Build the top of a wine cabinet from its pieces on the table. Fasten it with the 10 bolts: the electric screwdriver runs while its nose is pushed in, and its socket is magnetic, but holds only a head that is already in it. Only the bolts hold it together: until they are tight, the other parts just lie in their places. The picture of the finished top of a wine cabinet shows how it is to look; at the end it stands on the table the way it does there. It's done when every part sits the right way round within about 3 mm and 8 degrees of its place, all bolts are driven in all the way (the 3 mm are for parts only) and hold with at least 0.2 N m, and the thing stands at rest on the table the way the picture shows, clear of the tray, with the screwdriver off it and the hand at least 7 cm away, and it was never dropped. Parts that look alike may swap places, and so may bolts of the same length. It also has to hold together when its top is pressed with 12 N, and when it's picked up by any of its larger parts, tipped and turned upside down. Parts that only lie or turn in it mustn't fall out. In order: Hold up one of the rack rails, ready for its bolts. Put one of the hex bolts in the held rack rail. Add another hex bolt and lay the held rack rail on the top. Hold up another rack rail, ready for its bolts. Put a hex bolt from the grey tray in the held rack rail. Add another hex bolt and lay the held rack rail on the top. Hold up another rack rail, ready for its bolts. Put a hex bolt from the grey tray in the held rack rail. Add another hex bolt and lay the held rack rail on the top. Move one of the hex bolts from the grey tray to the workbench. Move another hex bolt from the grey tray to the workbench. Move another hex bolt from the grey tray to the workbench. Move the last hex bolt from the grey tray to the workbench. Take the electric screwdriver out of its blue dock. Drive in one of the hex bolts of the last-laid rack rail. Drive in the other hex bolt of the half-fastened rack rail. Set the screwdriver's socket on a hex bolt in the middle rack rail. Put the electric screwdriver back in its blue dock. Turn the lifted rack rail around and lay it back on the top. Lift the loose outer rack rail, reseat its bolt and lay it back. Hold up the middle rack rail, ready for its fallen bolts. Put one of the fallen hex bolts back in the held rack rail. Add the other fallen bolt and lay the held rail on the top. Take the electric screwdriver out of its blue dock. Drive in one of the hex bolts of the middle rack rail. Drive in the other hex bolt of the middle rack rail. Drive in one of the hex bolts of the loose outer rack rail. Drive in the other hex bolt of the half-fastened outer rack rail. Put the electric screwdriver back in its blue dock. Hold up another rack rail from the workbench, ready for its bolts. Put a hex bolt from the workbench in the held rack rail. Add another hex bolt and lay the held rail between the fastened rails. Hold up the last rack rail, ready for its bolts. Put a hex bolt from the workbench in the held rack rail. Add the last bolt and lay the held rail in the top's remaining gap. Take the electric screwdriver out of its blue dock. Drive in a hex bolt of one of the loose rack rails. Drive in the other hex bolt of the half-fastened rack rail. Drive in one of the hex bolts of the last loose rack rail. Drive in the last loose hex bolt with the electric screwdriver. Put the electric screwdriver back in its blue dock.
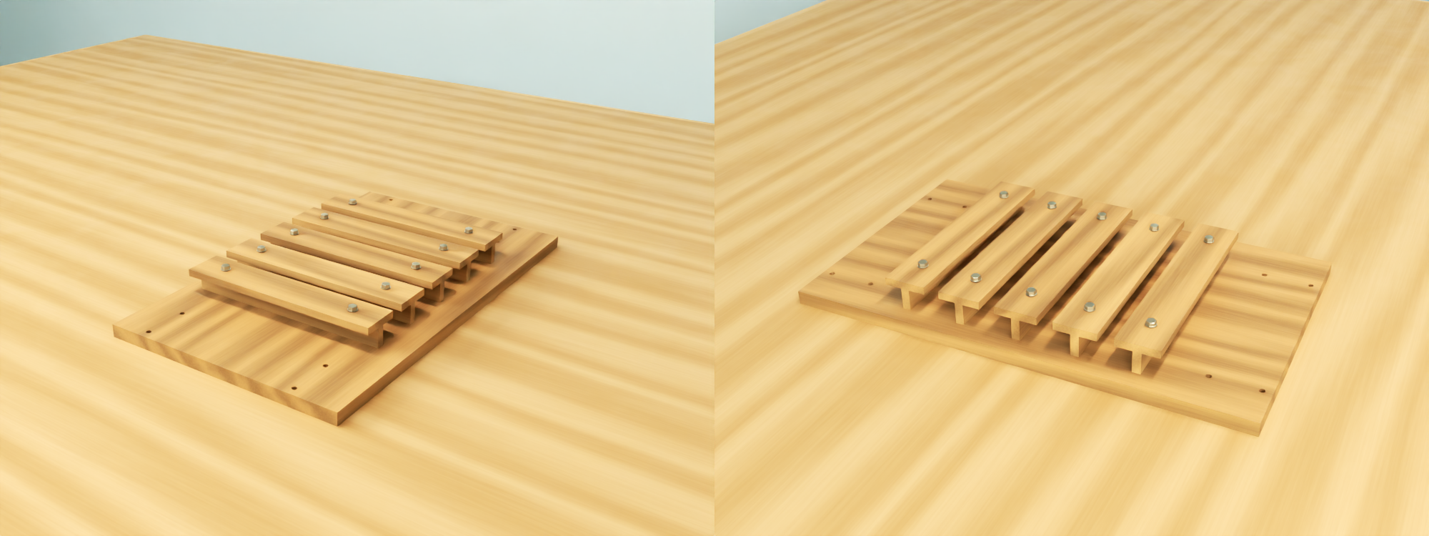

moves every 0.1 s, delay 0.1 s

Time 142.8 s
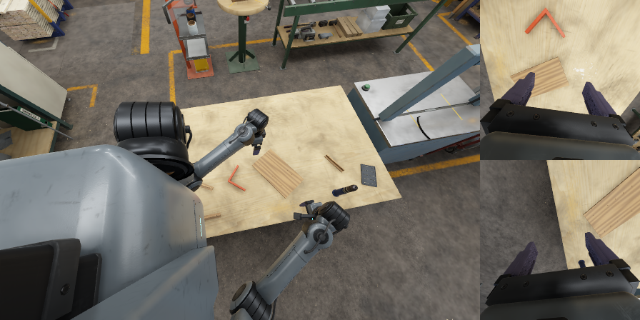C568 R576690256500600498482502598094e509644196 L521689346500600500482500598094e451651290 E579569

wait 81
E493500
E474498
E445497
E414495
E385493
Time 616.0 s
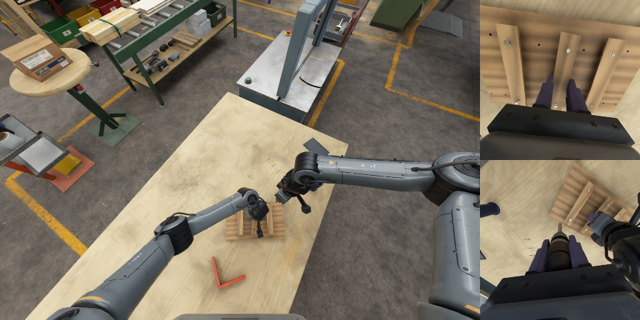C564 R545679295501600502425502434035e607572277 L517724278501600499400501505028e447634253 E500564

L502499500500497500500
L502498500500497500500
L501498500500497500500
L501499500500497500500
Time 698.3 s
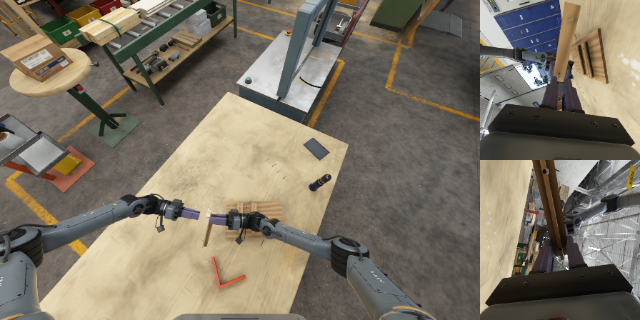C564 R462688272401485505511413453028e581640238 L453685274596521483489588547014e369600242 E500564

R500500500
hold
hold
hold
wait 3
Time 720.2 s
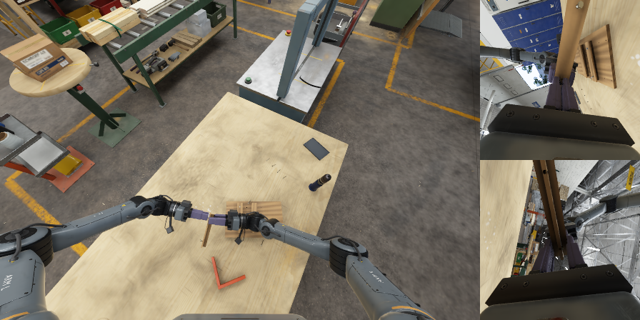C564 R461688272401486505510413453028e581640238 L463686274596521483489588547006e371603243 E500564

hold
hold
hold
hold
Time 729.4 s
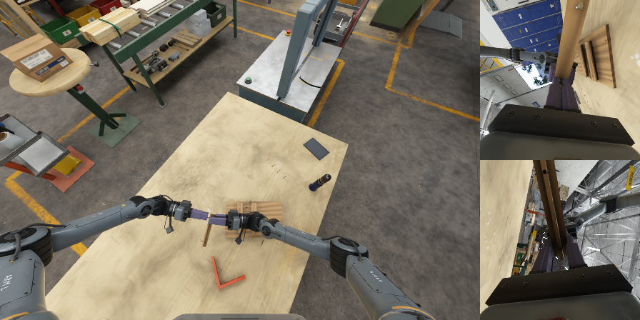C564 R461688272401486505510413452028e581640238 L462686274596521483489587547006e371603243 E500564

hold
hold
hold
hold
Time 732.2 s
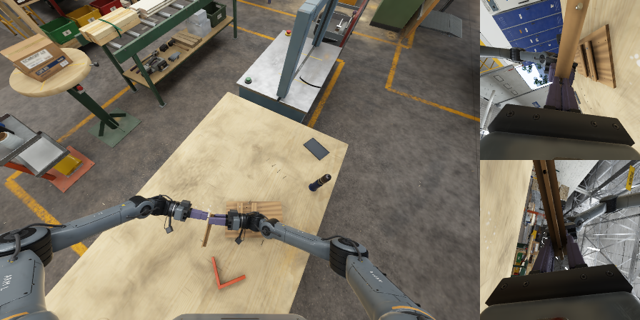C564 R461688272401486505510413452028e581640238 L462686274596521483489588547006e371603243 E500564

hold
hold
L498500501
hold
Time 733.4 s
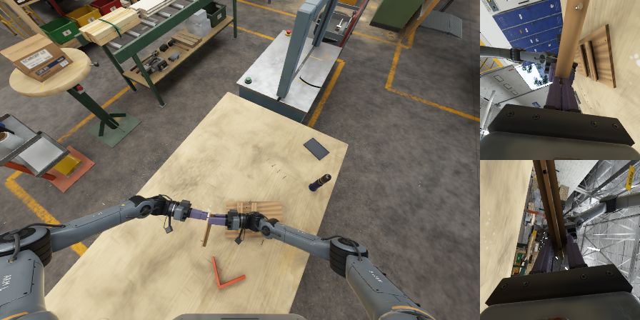C564 R461688272401486505511413453028e581640238 L462686274596521483489588547006e371603243 E500564

hold
hold
L497501500
hold
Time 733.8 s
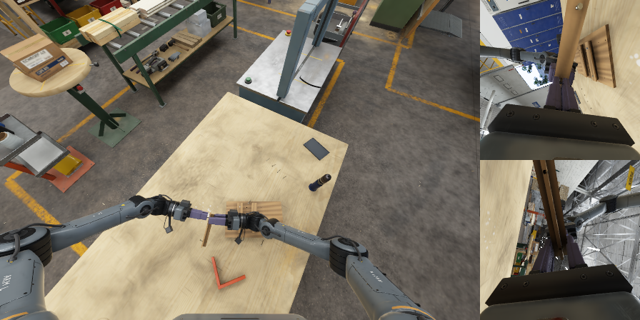C564 R461688272401486505510413452028e581640238 L462686274596521483489588547006e371603243 E500564

hold
L497501500
hold
hold
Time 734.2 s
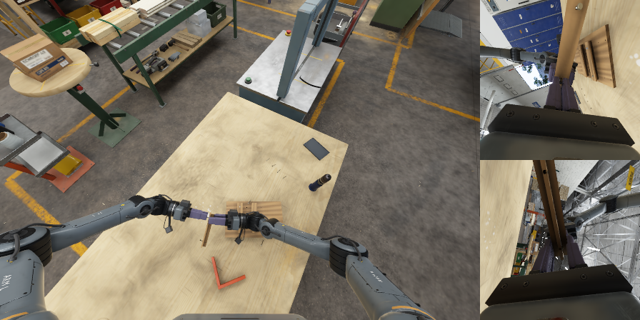C564 R461688272401485505511413452028e581640238 L462686274596521483489588547006e371603243 E500564

hold
hold
hold
hold
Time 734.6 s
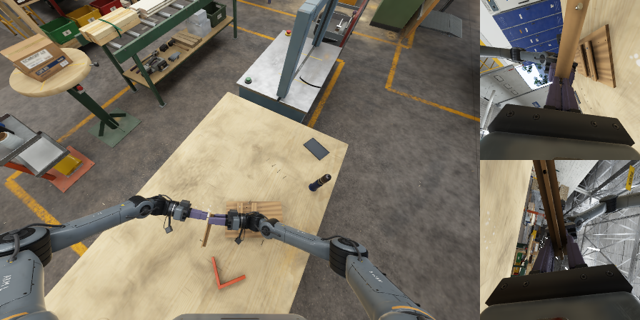C564 R461688272401485505511413452028e581640238 L462686274596521483489588547006e371603243 E500564

L497501501
hold
hold
hold
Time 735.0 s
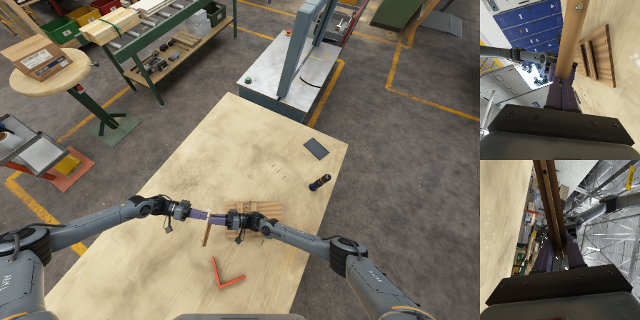C564 R461688272401485505510413452028e581640238 L462686274596521483489588547006e371603243 E500564

hold
hold
L496501501
hold
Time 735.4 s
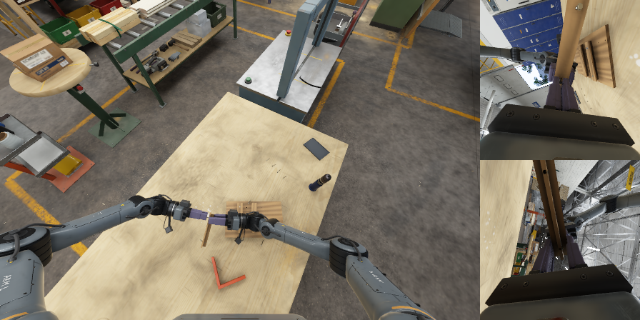C564 R461688272401485505510413452028e581640238 L461685274596521483489588547006e371603243 E500564

hold
L497501500
hold
hold
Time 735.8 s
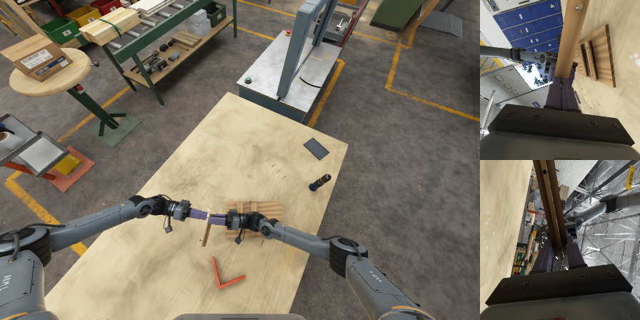C564 R461688272401485505510413452028e581640238 L461685274596521483489588547006e370603243 E500564

hold
L496501501
hold
hold
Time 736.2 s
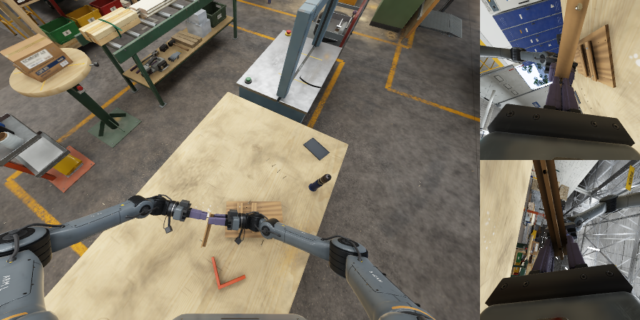C564 R461688272401485505510413452028e581640238 L461685274596521483489588547006e370603243 E500564

hold
hold
hold
hold
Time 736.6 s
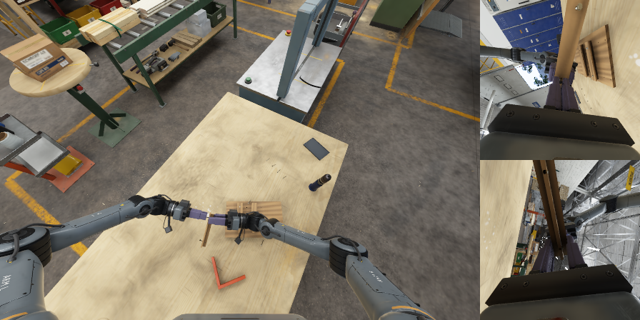C564 R461688272401486505510413452028e581640238 L461685274596521483489588547006e370603243 E500564

hold
hold
hold
hold
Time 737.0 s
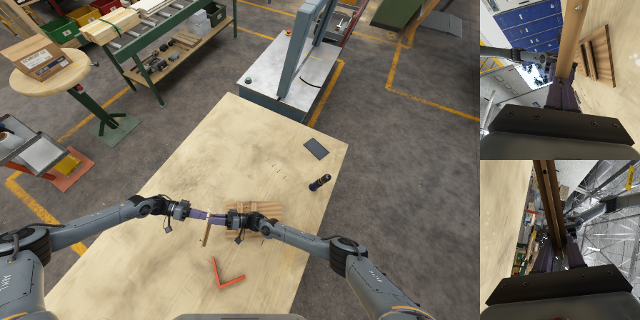C564 R461688272401486505510413452028e581640238 L461685274596521483489588547006e370603243 E500564

hold
hold
hold
hold
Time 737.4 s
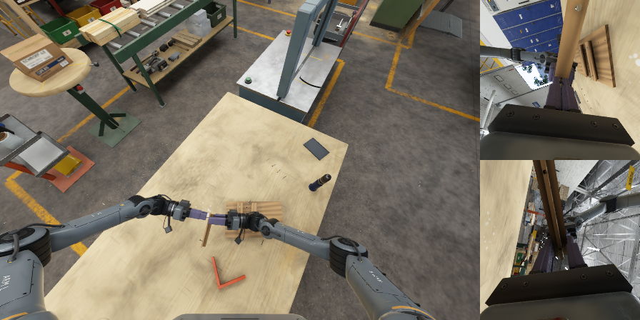C564 R461688272401485505510413452028e581640238 L461685274596521483489588547006e370603243 E500564

hold
hold
hold
hold
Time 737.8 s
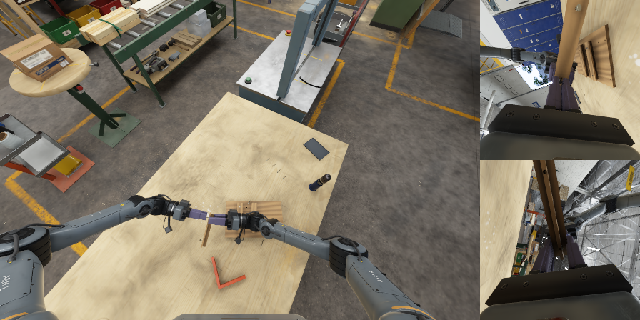C564 R461688272401485505510413452028e581640238 L461685274596521483489588547006e370603243 E500564

L497501500
hold
hold
hold
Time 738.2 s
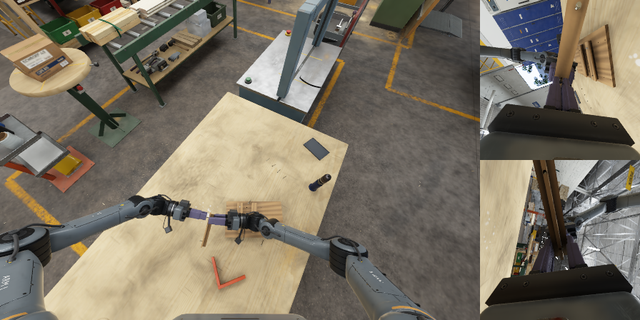C564 R461688272401485505511413452028e581640238 L461685274596521483489588547006e370603243 E500564

hold
hold
hold
hold
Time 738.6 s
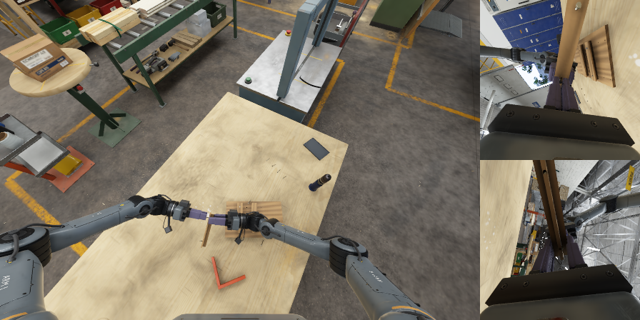C564 R461688272401485505511413452028e581640238 L461685274596521483489588547006e370603243 E500564

hold
hold
hold
hold
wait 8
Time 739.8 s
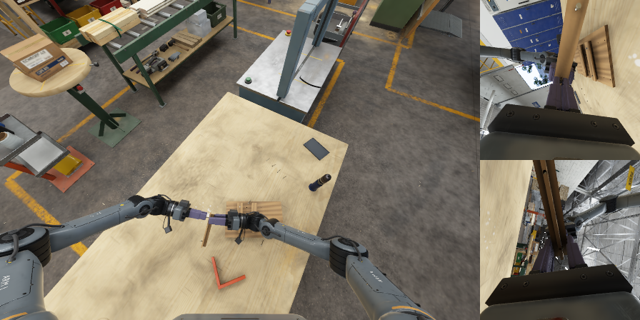C564 R461688272401485505511413452028e581640238 L461685274596521483489588547005e370603243 E500564

hold
hold
hold
hold
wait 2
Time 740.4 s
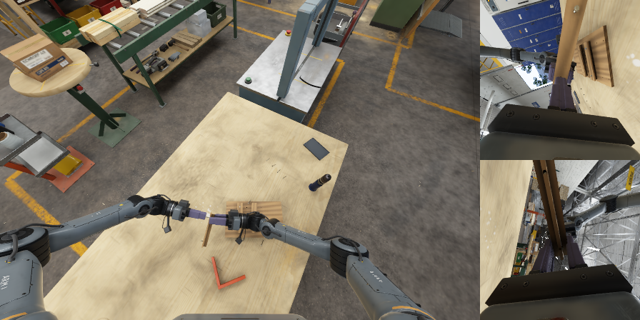C564 R462688272401485505511413452028e581640238 L460686274596522483488587547000e370603243 E500564

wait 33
L501500500
L500500500
hold
hold
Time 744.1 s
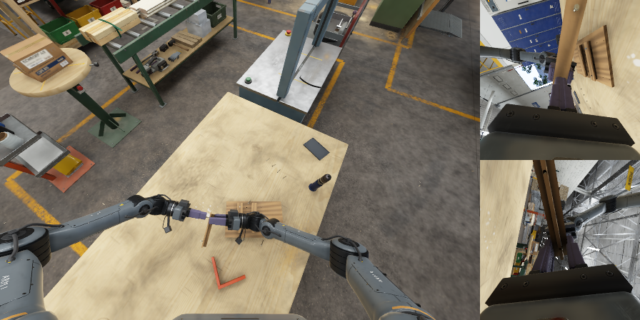C564 R462688272401485505511413453028e581640238 L460686274596522483488587547000e370603243 E500564

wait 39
L500500500500500500514
hold
hold
hold
hold
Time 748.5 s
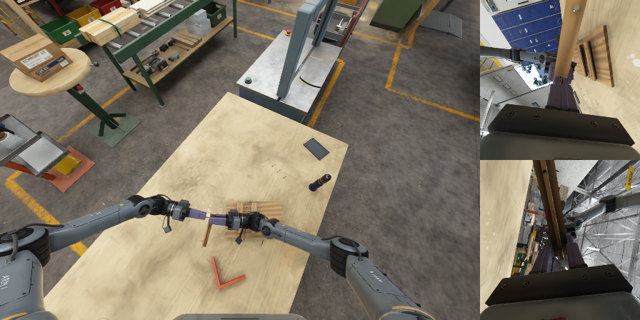C564 R462688272401485505511413453028e581640238 L460686274596522483488587547014e370603243 E500564

hold
hold
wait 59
L501500500
L502500500
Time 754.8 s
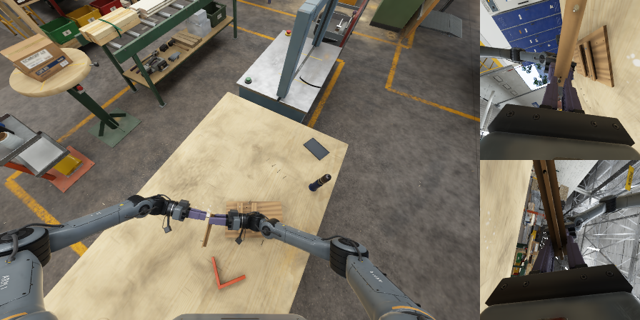C564 R462688272401485505511413453028e581640238 L460686274596522483488587547014e370603243 E500564

L504500499
L506500499
L506500499
L505500499
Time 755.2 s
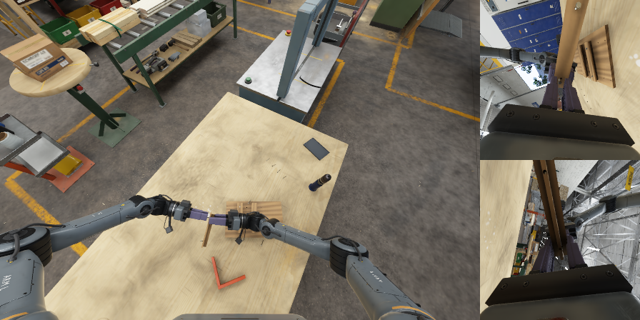C564 R462688272401485505511413453028e581640238 L463686274596522483488587547014e371603243 E500564

L503500499
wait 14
L500500500500500500486
hold
hold
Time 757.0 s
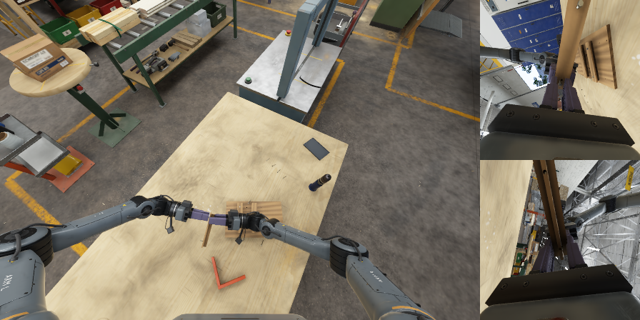C564 R462688272401485505511413453028e581640238 L463686273596522483488587547014e371603243 E500564

hold
hold
hold
hold
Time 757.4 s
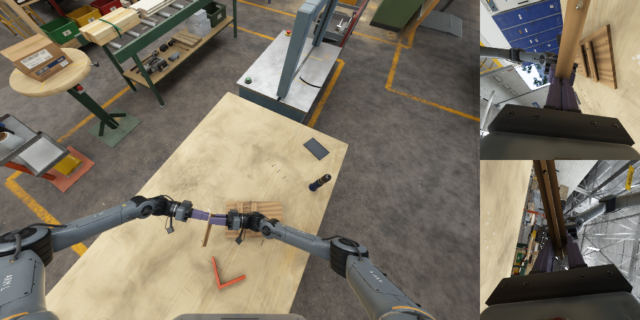C564 R462688272401485505511413453028e581640238 L463686273596522483488587547006e371604243 E500564

hold
hold
hold
hold
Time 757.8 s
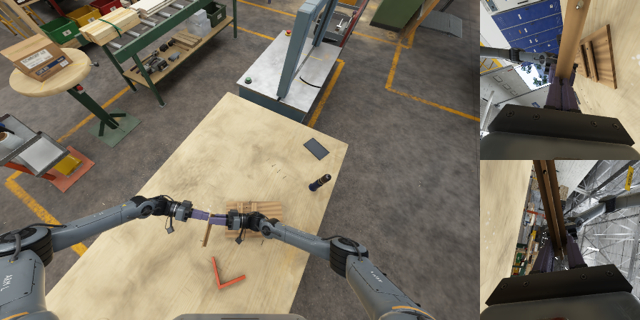C564 R462688272401485505511413452028e581640238 L463686273596522483488587547006e371603243 E500564

hold
hold
hold
hold
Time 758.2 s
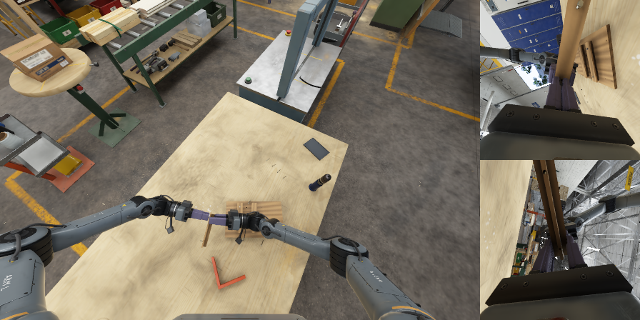C564 R462688272401485505511413453028e581640238 L463686273596522483488587547006e371603243 E500564

hold
hold
hold
hold
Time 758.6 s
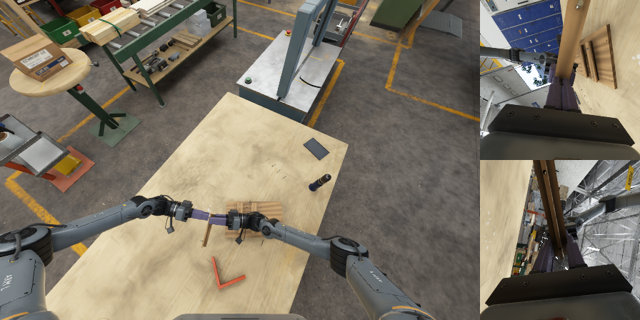C564 R462688272401485505511413453028e581640238 L463686273596522483489587547006e371603243 E500564

hold
hold
hold
hold
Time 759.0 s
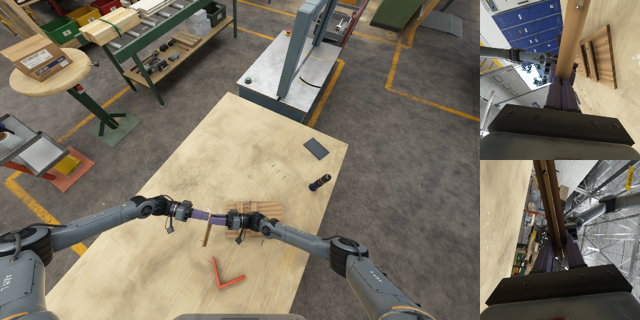C564 R462688272401485505511413453028e581640238 L463686273596522483488587547006e371603243 E500564

hold
hold
hold
hold
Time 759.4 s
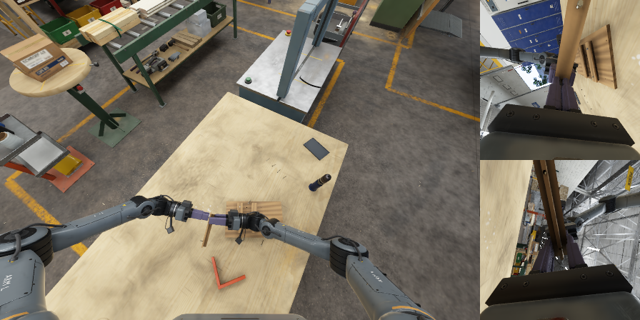C564 R462688272401485505511413453028e581640238 L463686273596522483488587547006e371603243 E500564

hold
hold
hold
L500501500
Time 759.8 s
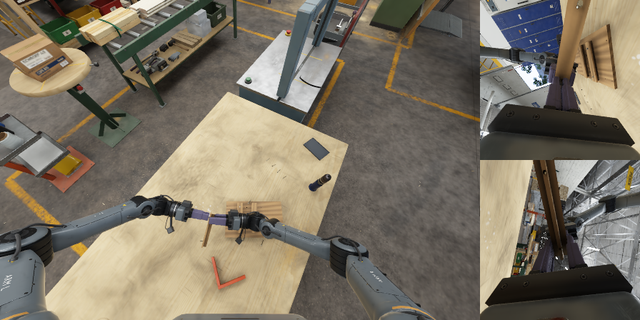C564 R462688272401485505511413453028e581640238 L463686273596522483488587547006e371603243 E500564

hold
L500501500
L499502500
hold
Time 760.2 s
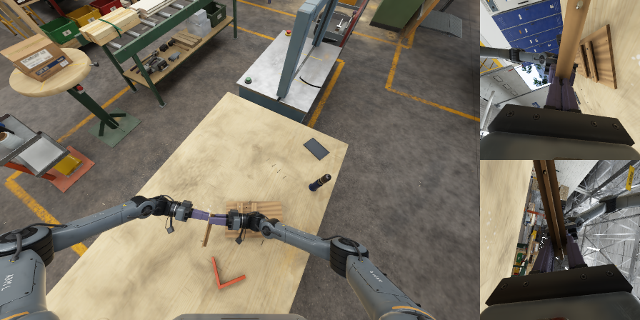C564 R462689272401486505510413453028e581640238 L463686273596522483489587547006e371604243 E500564

hold
L499502501
hold
L499503501
hold
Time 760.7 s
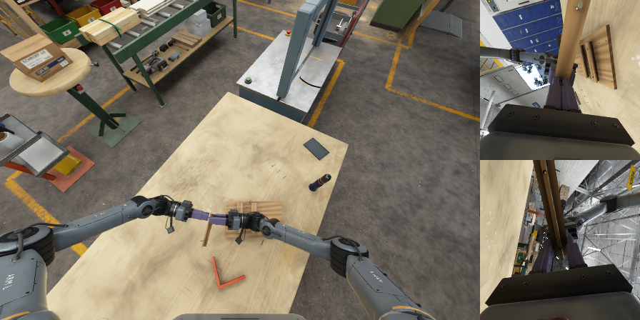C564 R462689272401486505510412453028e581640238 L463686273596521482489588547006e371604243 E500564

L499503501
hold
L498503502
L498504502
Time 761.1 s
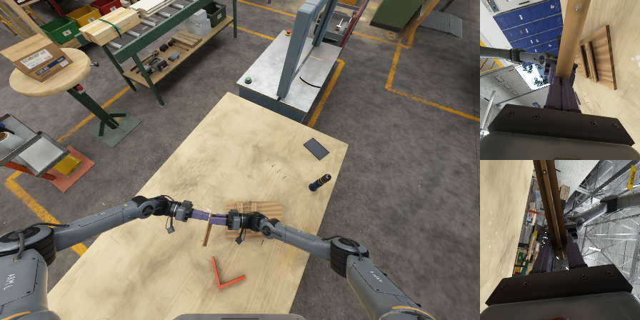C564 R462689272401487505509412453028e581640238 L463687273596521482490588547006e372604243 E500564

hold
hold
L498504502
hold
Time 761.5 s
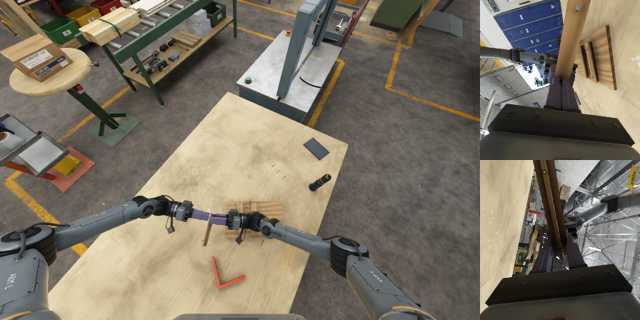C564 R462689272401487506509412453028e581640238 L463687273596521482490588547006e372605243 E500564

L498504502
hold
hold
hold
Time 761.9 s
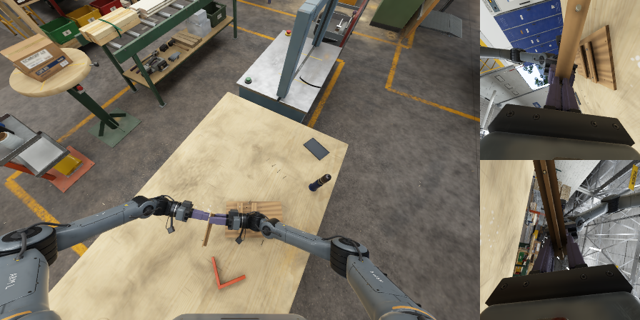C564 R462689272401487506509412453028e581640238 L463687273596521482490588547006e372605243 E500564

hold
hold
hold
hold
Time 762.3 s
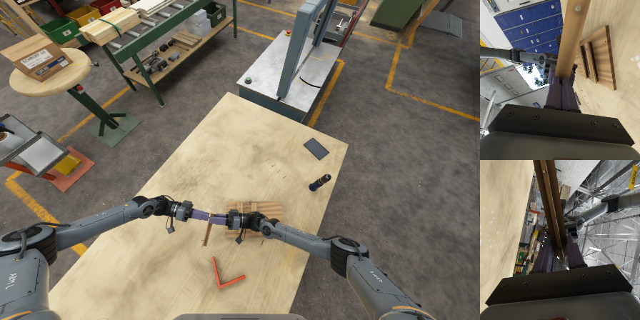C564 R462689272401487506509412453028e581640238 L463687273596521482490588547006e372605243 E500564

hold
hold
hold
hold
